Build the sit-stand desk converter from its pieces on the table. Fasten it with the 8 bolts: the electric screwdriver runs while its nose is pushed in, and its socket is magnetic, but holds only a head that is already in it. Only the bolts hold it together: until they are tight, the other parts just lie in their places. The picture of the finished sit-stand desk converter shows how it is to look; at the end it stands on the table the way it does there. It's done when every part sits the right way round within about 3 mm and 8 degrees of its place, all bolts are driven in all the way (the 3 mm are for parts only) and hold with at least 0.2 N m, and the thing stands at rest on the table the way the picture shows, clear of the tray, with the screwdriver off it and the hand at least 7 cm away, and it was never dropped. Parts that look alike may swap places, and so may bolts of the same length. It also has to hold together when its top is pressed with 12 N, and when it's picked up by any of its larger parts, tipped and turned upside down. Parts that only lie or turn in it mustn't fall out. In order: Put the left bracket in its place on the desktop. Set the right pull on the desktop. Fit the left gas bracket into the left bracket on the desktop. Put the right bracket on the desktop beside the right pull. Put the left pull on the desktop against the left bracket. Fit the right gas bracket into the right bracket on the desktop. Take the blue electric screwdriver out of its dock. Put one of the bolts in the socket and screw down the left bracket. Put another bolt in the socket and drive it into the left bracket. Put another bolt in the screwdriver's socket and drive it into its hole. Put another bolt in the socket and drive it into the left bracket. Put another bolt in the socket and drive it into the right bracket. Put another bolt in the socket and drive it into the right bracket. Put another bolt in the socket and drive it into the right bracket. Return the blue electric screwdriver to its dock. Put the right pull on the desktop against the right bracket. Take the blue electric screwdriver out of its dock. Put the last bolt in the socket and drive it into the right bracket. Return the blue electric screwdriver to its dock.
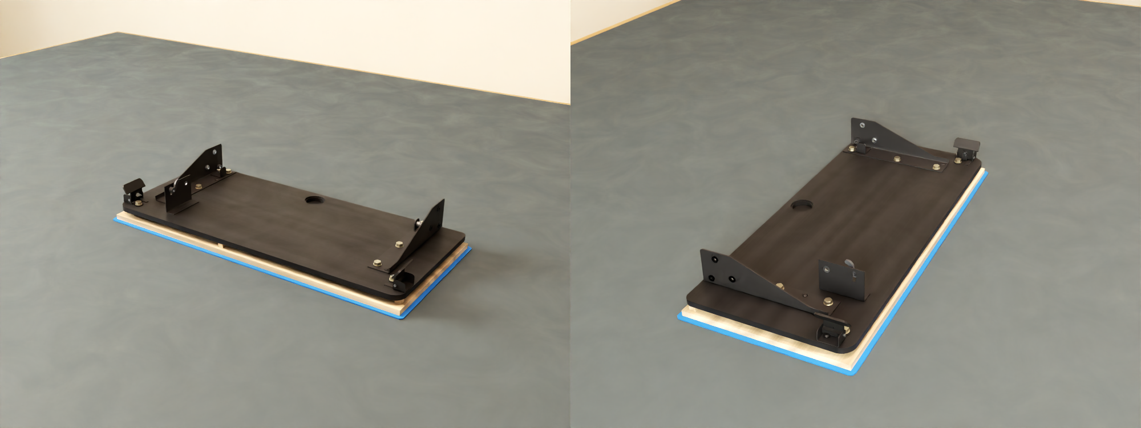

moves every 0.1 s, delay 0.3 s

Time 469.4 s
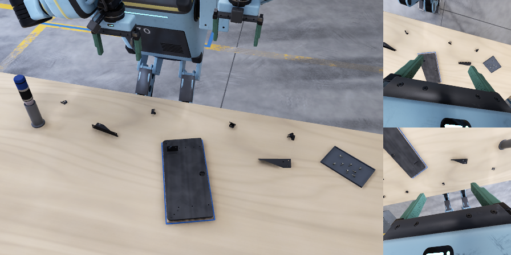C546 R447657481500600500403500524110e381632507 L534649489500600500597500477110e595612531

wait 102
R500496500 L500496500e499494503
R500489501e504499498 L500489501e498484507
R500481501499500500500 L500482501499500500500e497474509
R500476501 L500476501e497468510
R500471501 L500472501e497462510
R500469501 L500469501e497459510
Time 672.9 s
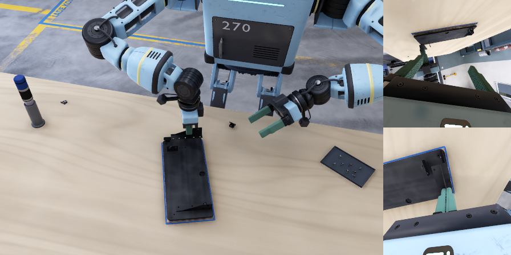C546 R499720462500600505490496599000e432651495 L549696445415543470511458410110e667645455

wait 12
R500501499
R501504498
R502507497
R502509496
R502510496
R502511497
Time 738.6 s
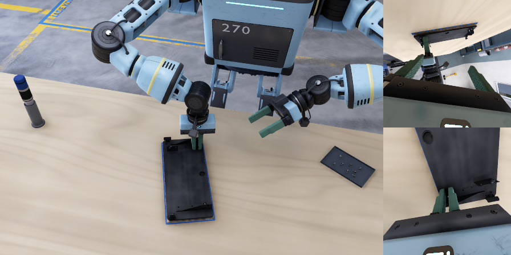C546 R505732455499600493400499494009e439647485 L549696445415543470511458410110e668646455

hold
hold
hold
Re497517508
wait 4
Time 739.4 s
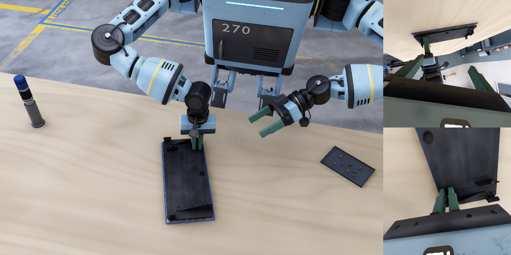C546 R505732454499600493400499494009e439650486 L549696445415543470511458410110e668646455

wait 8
R500501500500500500507
hold
hold
hold
hold
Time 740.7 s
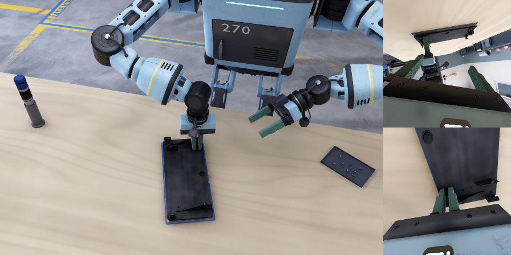C546 R505732455499600493400499494014e438652487 L549696445415543470511458410110e668646455

R499499500
R499497500
R500494499
R501491500
R501486500
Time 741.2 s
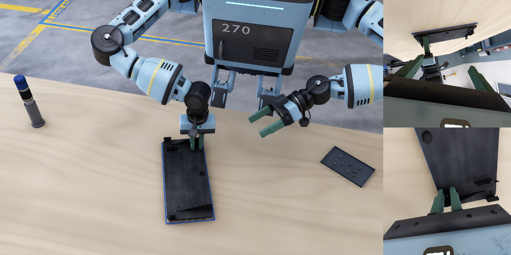C546 R505731455499600493400499494016e438652487 L549696445415543470511458410110e668646455

R500481499
R500480499
R500481500
R500485500
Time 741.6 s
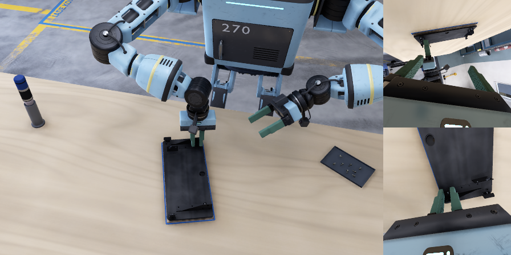C546 R505725454499600493400499494016e437648487 L549696445415543470511458410110e668646455

R501490500
R500495500
R500498500
hold
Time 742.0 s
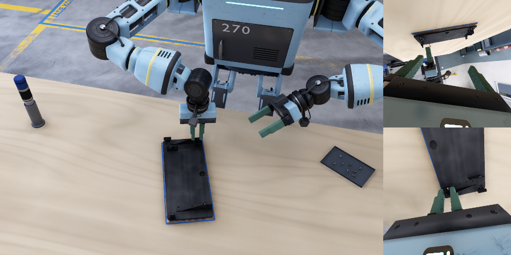C546 R505718454499600493400499494016e436645487 L549696445415543470511458410110e668646455

hold
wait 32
R499500500500500500540
R495499501500501500540
R489497503500503500540
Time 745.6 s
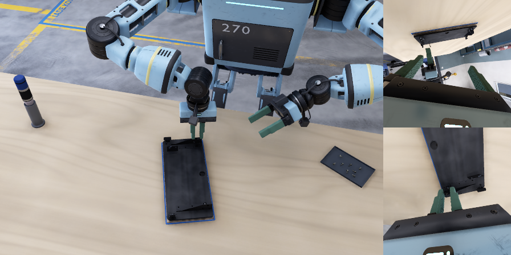C546 R505718454499600493400499494016e436645487 L549696445415543470511458410110e668646455

R482495504500505500531
R474493506501507500500
R465491508501510499500
R459489510500512499500
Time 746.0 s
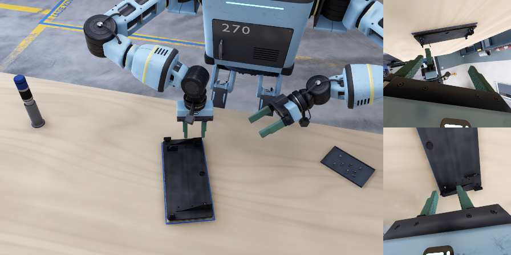C546 R501717455499600493400499498060e433644490 L549696445415543470511458410110e668646455

R456488510500512499500
R455488509501512499500e476487538
R454487509501513500500
R454487510501513500500
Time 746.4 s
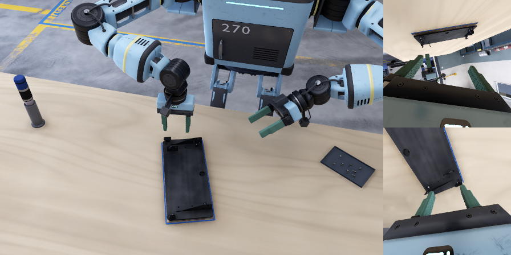C546 R486713459499600494401500513062e424641500 L549696445415543470511458410110e668646455

R453488511501513499500
R453488511501513499500
R454487511501513500500
R454487511501513500500
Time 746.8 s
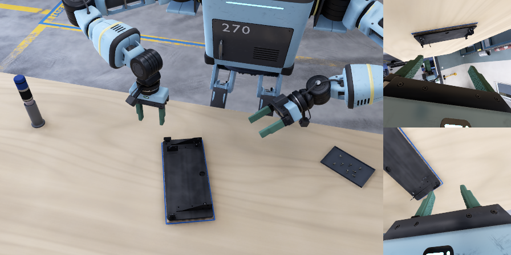C546 R463706464500600495406501534062e413635523 L549696445415543470511458410110e668646455

R454488510501513500500
R454488510501513500500
R454487510500513500500
R455486511500512500500
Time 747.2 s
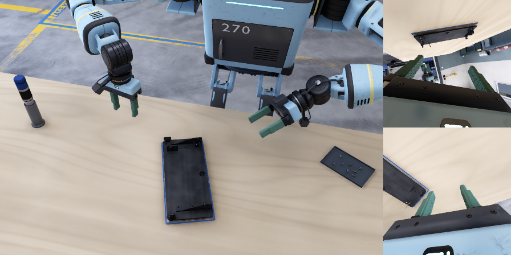C546 R445701468500600496414502550062e410633536 L549696445415543470511458410110e668646455

R455487511501512500500
R455487510501513500500
R455487511501513500500
R456487511501513500500
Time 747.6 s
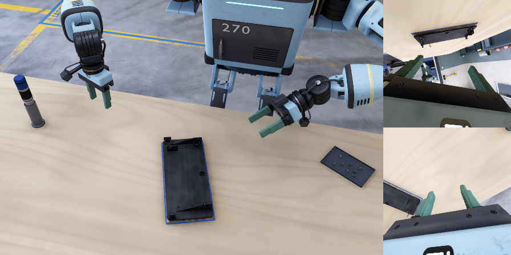C546 R425695473500600497425502566062e409632549 L549696445415543470511458410110e668646455

R455487511501513500500
R454487511501513500500
R453487511500513500500
R453487511500513500500
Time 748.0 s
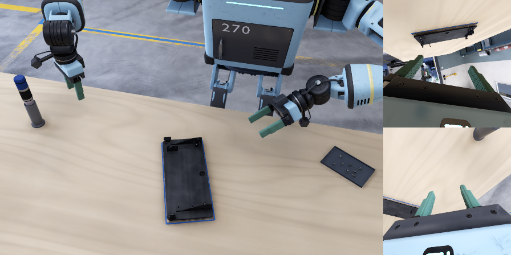C546 R405690478500600498440501580062e409631556 L549696445415543470511458410110e668646455

R453487510501513501500
R454488510501513501500
R455488510501512501500
R459490509501511500500e499495485
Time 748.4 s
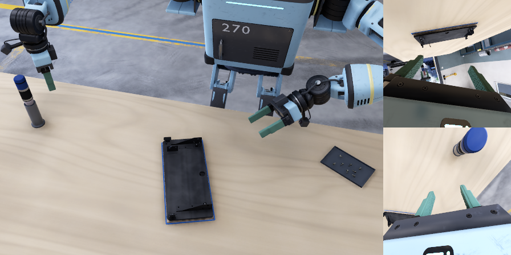C546 R382683484500600499459501591062e409630556 L549696445415543470511458410110e668646455

R466491507501509500500
R474492505500507501500
R483496503500505501500
R490496502500503501500
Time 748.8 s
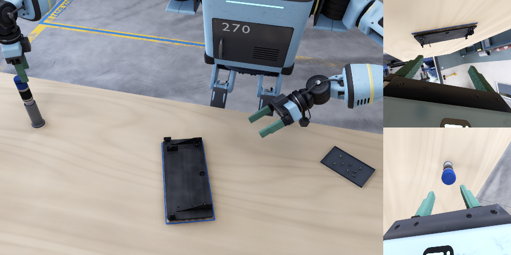C546 R364678488501600500475500597062e409628550 L549696445415542470511458410110e668645455

hold
R498500500
hold
hold
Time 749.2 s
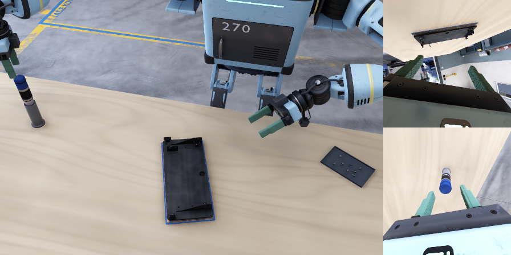C546 R359677489500600500480500598062e409628547 L549696445415543470511458410110e668645455

hold
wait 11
R500500500500500500494
R501501500
R502503499
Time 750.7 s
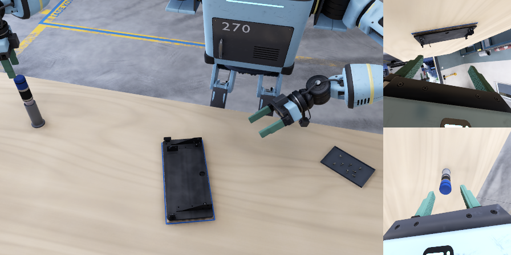C546 R359677489500600500480500598062e409628547 L549696445415543470511458410110e668645455

R503508498
R503513498500501500500
R503519498
R503525498
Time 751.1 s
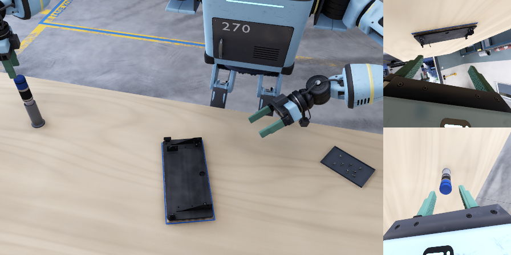C546 R359678489500600500480500598056e409628547 L549696445415543470511458410110e668645455

R502529498
R501530499
R500527500
R500524500
